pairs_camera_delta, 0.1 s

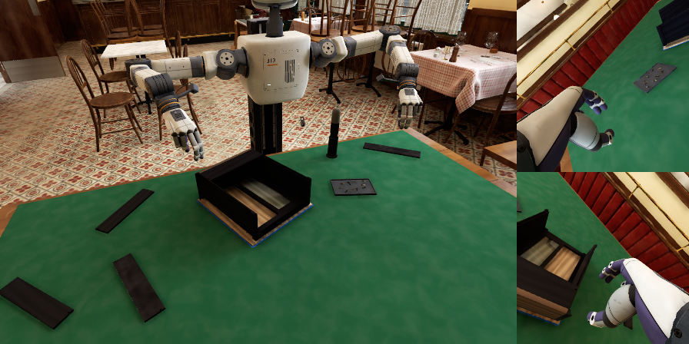R -207 -63 949, 10 87 48, 60 33 -73, 65, tips 15 6 125, 24 87 125, 6 87 125, -10 40 66, -21 39 60. L 557 -186 1174, -1 95 30, 19 -29 94, 39, tips 16 -25 123, 23 -79 126, 6 -78 124, -10 -40 64, -21 -39 57. Base. Camera 1441, -4 -83 -55

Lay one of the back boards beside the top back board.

R: position x=+37 y=-9 z=-15 rotation rx=-6.2 ry=+4.7 rz=-3.0 thumb thumb_x=+0 thumb_y=-1 thumb_z=+0 index index_x=+0 index_y=+0 index_z=+0 ring ring_x=+0 ring_y=+0 ring_z=+0 little little_x=+0 little_y=+0 little_z=+0 | L: position x=+4 y=+16 z=+53 rotation rx=+6.5 ry=+5.7 rz=+1.7 grip=+25 thumb thumb_x=+0 thumb_y=+17 thumb_z=+1 index index_x=+0 index_y=-7 index_z=+0 middle middle_x=+0 middle_y=-8 middle_z=+1 ring ring_x=+0 ring_y=+0 ring_z=+2 little little_x=+0 little_y=+0 little_z=+2 | base forward=+0 left=+0 turn_left=+0.0
